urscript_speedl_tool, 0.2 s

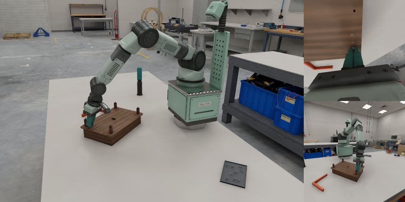R -315 572 1102, -28 95 12, -38 0 -93, 6. Camera 659, 0 37 93, 100 -1 0

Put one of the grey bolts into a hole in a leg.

speedl(in_tool([0.004, 0.000, 0.012, 0.00, 0.00, 0.00]), a=5)
rq_move(255)
